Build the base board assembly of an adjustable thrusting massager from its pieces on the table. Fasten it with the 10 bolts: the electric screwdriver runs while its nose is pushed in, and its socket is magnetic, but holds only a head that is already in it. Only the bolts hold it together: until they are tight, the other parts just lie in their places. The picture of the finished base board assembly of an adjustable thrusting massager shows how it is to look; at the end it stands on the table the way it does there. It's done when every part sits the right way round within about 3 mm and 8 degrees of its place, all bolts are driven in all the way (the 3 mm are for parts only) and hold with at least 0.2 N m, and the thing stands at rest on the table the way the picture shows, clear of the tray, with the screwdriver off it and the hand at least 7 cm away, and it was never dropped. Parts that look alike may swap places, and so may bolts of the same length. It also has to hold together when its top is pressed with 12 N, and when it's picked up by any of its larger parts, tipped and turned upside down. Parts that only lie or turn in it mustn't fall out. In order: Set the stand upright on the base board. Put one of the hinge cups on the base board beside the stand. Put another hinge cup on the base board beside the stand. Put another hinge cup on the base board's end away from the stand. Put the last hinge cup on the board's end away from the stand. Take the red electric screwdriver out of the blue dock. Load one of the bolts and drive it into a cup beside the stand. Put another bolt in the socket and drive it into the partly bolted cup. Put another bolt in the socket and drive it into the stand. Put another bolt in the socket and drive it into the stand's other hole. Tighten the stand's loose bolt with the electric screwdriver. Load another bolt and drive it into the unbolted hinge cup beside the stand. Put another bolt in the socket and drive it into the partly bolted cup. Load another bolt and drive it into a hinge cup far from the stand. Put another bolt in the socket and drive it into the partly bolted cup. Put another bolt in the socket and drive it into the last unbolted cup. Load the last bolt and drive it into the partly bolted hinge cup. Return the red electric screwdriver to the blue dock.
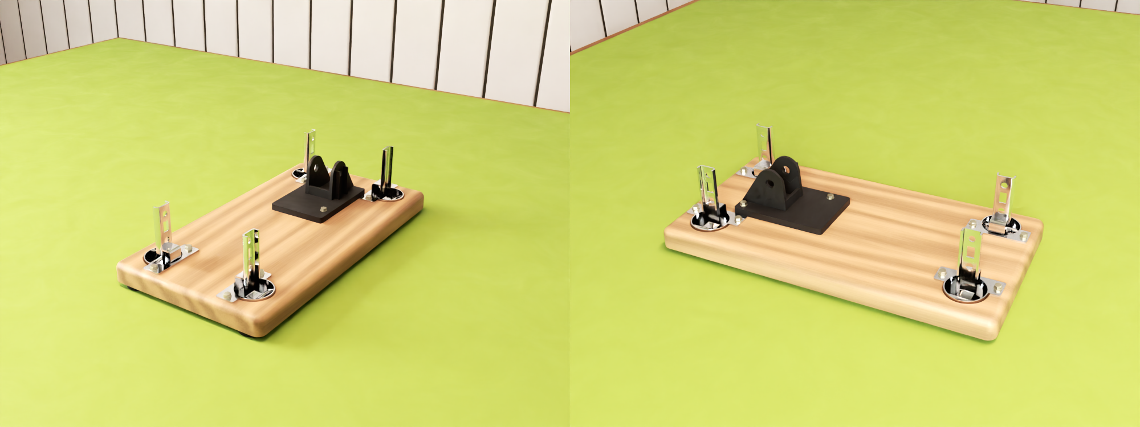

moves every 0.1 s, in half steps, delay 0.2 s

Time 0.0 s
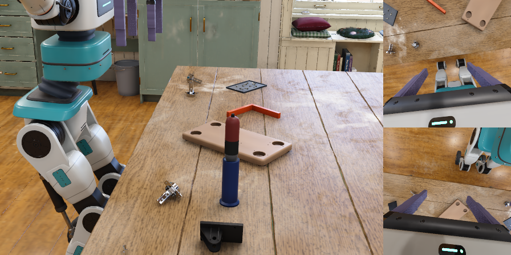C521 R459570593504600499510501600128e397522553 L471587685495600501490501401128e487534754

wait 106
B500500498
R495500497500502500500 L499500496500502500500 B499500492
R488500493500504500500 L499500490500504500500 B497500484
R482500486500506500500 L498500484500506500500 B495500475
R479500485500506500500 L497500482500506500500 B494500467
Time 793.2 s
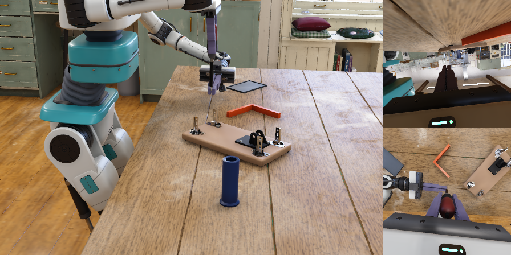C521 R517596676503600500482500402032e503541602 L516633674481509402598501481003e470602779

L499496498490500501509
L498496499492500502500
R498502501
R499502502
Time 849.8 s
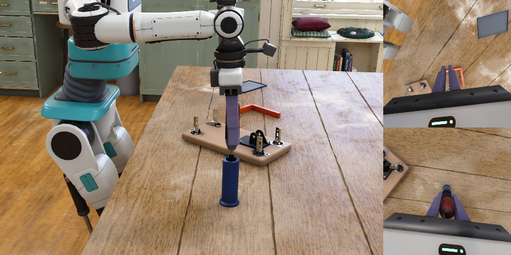C521 R523612523504600500490500401032e446552533 L529610693503600495577501563009e506538765

R499506498
R500506500
R501510502
R501510502
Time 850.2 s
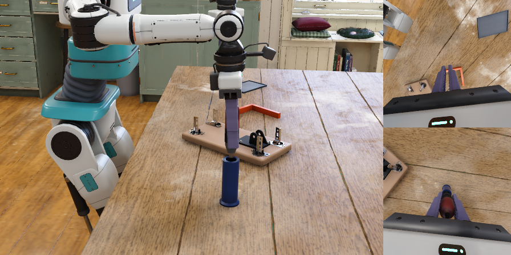C521 R523614523504600500490500401032e446552533 L528610693503600495577501563009e506538765

R500508500501500502500
R498508501
R499508502
R501508502
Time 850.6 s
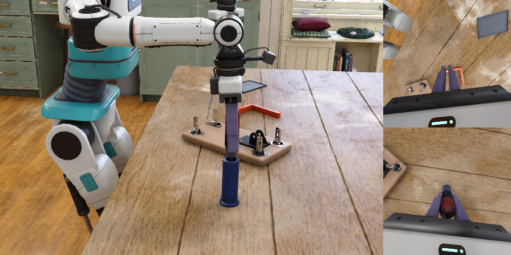C521 R523617523504600500490500401032e446553533 L528610693503600495577501563009e506538765

R500506500
R500506500
R500508500
R498508501
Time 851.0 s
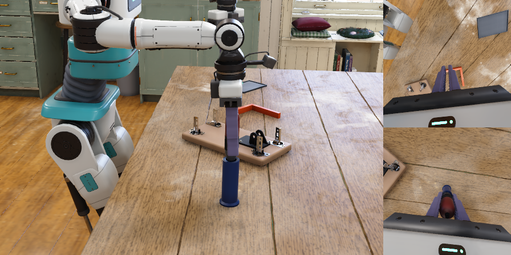C521 R523619523503600500490500401032e446553533 L529610693503600495577501563009e506538765

R498506501
R500504500
R500504500
hold
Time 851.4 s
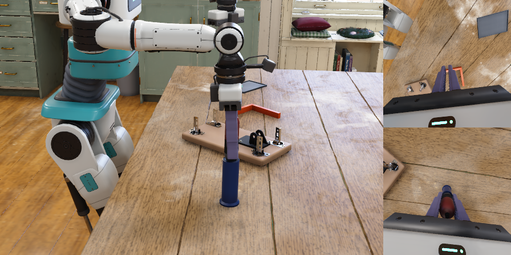C521 R523621523504600500490500401032e446554533 L529610693503600495577501563009e506538765

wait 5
R498504501500500500538 L500500500500500500540
L500500500500500500540
L500500500500500500540
L500500500500500500540
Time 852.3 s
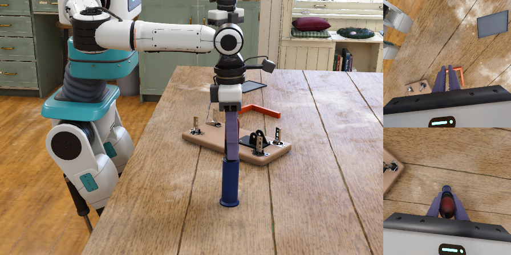C521 R523621523504600500490500401032e446554533 L528610693503600495577501563009e506538765

L500500500500500500526
hold
R502496499
R502488499
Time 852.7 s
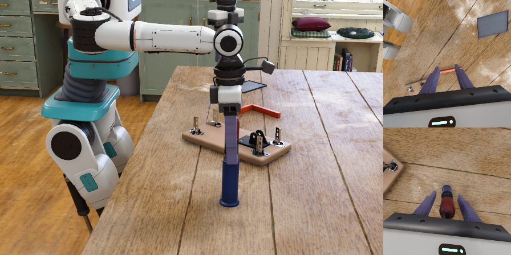C521 R523622523504600500490500401070e446554533 L528610693503600495578501563049e506538765

R500478500
R498460501
R496442501
R498432501
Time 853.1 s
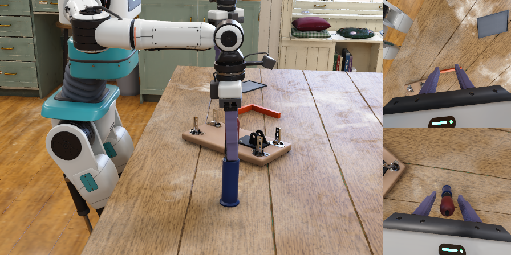C521 R523618523504600500490500401070e446554533 L528610693503600495577501563050e506538765

R500430500
R502430501
R502434499
R500450500
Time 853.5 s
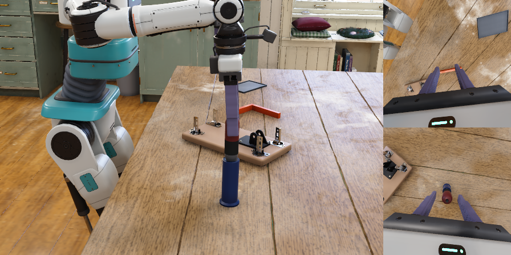C521 R523603523504600500490500401070e446551533 L528610693503600495577501563050e506538765

R500468500
R500484500
hold
hold
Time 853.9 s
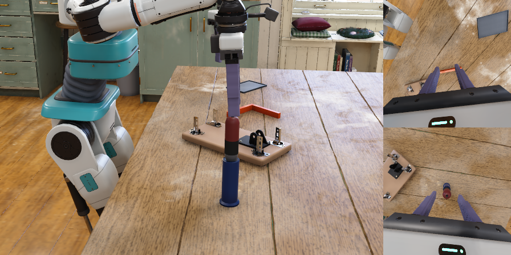C521 R523593523504600500490500401070e449548534 L528610693503600495577501563050e506538765

hold
hold
hold
hold
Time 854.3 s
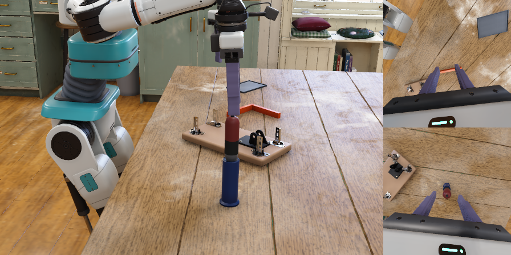C521 R523593523504600500490500401070e449548534 L528610693503600495577501563050e506538765

hold
hold
hold
hold
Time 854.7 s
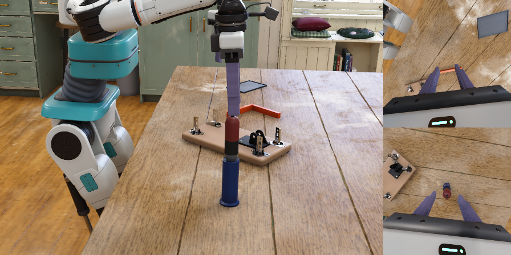C521 R523593523504600500490500401070e449548534 L528610693503600495577501563050e506538765

done
